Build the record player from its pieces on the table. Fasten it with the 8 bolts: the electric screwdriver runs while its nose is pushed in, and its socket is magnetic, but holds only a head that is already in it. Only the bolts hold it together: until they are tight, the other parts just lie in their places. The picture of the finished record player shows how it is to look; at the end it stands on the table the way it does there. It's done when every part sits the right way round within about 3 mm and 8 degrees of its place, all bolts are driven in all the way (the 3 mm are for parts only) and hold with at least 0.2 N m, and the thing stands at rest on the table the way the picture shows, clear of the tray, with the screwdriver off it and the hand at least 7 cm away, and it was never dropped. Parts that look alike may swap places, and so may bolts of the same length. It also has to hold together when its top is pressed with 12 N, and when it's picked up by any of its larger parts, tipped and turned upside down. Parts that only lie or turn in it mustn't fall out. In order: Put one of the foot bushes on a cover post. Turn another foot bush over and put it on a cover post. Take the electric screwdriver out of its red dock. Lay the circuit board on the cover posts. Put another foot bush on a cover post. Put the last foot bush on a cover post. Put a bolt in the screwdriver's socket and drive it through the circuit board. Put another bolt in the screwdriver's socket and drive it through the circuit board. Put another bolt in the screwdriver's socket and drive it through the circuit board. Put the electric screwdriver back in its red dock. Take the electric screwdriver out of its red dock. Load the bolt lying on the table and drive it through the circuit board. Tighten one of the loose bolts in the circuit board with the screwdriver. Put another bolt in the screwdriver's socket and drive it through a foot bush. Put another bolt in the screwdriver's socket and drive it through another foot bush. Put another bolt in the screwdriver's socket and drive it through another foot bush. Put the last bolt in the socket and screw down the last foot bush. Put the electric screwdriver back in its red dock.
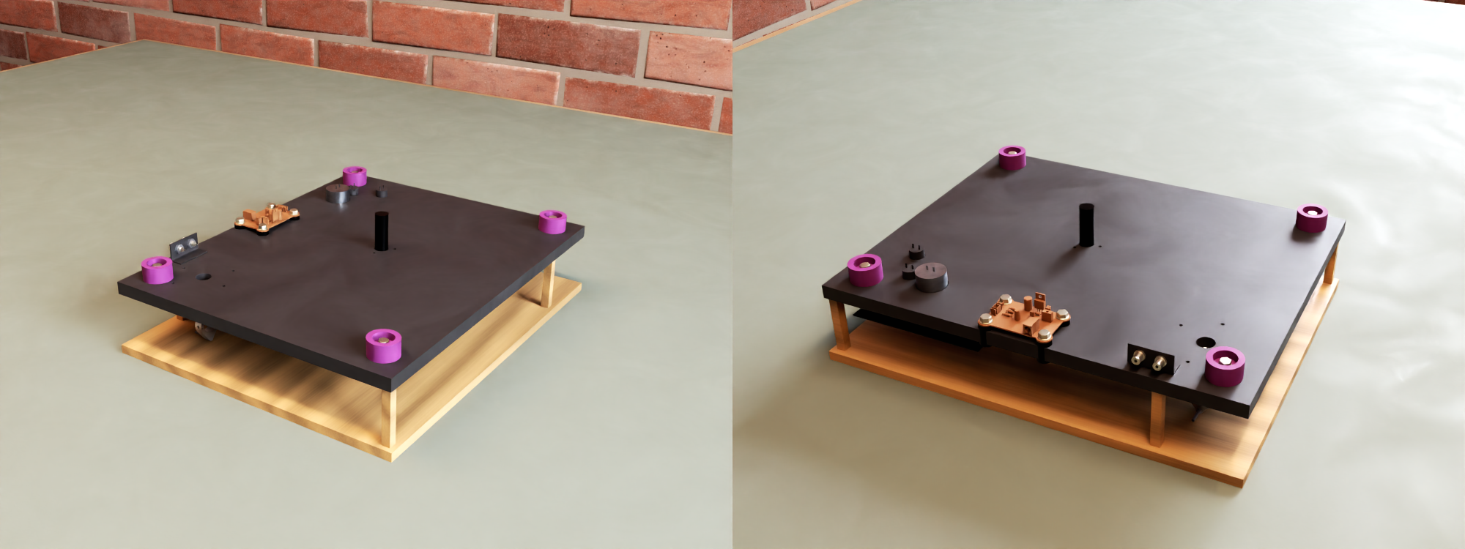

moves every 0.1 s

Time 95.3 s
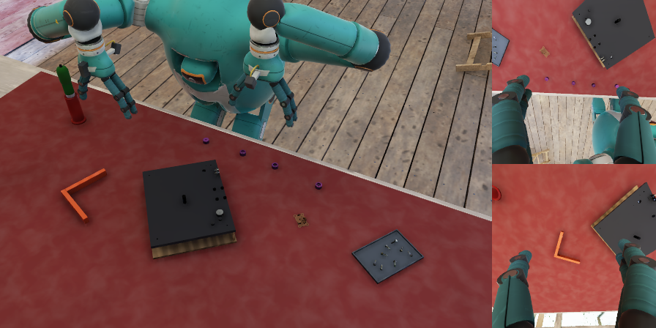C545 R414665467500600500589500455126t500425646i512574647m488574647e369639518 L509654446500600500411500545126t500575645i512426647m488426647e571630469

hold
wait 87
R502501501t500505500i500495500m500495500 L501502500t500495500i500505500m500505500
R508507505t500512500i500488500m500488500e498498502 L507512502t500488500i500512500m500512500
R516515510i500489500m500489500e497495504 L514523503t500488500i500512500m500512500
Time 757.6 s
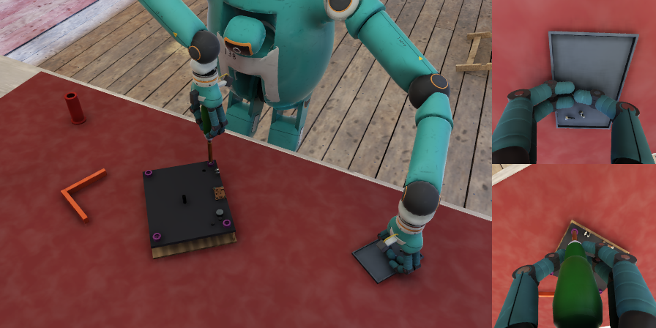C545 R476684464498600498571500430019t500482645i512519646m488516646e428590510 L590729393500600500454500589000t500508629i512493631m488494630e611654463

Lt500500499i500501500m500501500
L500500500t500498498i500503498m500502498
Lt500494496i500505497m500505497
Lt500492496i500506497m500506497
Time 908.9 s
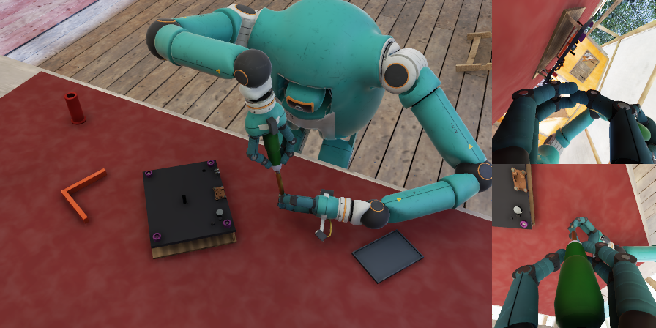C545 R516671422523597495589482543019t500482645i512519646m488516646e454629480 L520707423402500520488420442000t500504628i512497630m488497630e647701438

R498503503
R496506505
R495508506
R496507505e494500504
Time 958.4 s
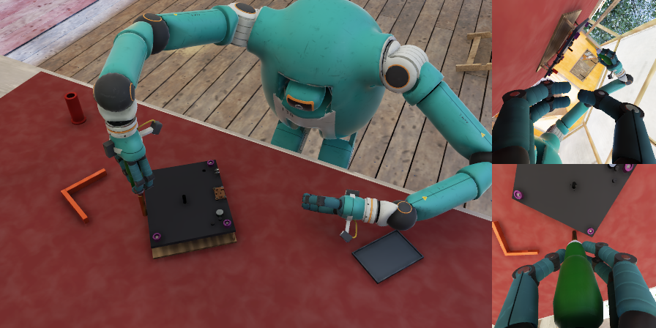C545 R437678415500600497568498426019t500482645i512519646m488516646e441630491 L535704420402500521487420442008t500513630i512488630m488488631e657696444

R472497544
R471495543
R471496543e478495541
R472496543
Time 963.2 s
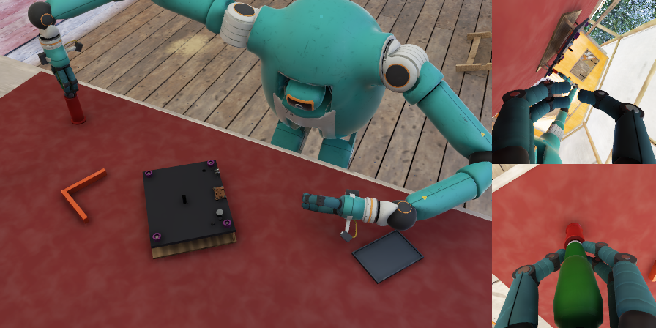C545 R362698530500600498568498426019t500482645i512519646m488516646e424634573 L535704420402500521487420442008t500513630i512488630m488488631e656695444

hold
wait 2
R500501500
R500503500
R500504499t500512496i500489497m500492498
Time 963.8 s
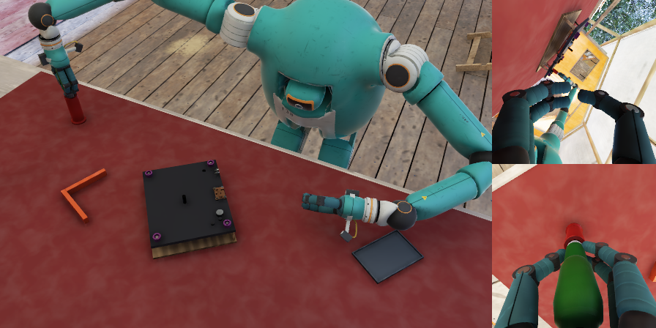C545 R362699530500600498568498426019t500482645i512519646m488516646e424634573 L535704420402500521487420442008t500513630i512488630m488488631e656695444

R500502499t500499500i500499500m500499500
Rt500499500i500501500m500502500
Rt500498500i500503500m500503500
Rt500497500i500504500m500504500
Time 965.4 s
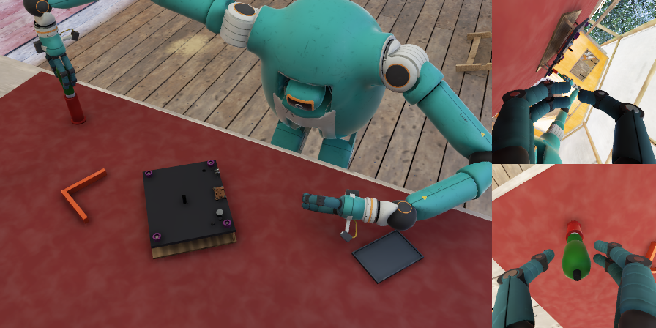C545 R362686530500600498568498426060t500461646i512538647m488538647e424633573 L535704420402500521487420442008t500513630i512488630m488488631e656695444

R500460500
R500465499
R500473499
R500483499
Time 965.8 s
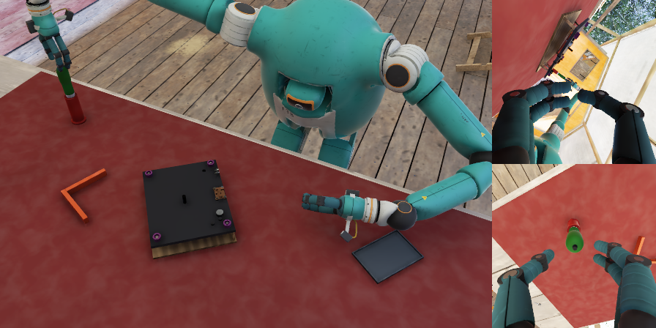C545 R362672529500600498568498426060t500461646i512538647m488538647e423632570 L535704420402500521487420442008t500513630i512488630m488488631e656695444

R500493499
hold
R500500500
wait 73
Lt500504500i500496500m500496500
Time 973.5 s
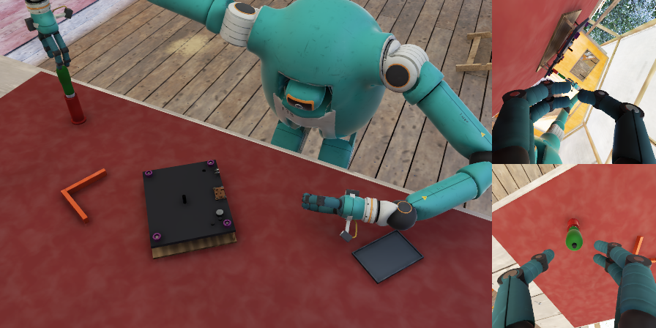C545 R362671529500600498568498426060t500461646i512538647m488538647e423632569 L535704420402500521487420442009t500514630i512488630m488488631e656695444

Lt500512501i500488500m500488500
Lt500518500i500483500m500484500
Li500485500m500485500
hold
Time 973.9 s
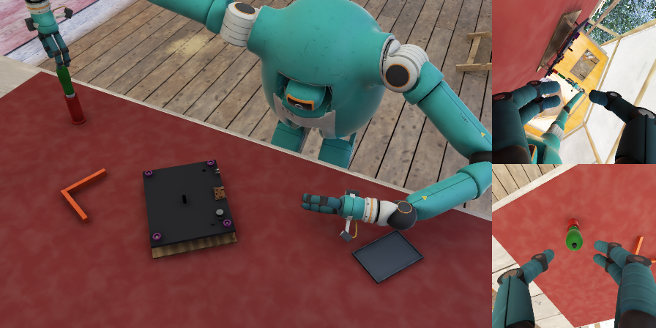C545 R362671529500600498568498426060t500461646i512538647m488538647e423632569 L535704420402500521487420442041t500530630i512472631m488472631e656695444

hold
hold
hold
hold
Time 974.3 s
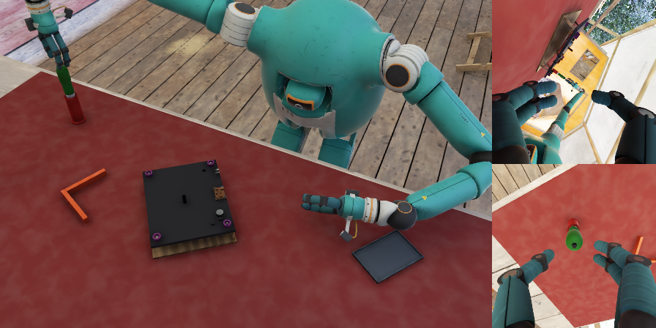C545 R362671529500600498568498426060t500461646i512538647m488538647e423632569 L535704420402500521487420442046t500532629i512469631m488469631e656695444

hold
hold
hold
hold
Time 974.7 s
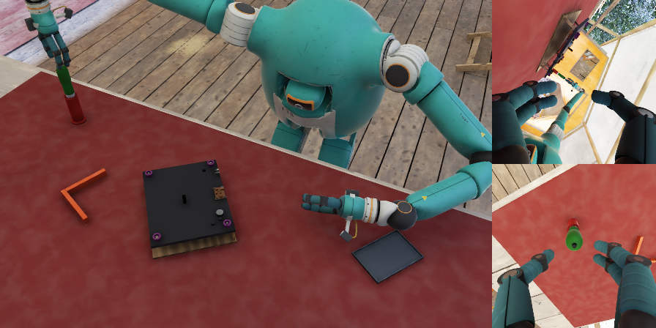C545 R362671529500600498568498426060t500461646i512538647m488538647e423632569 L535704420402500521487420442046t500532630i512469631m488469631e656695444

done
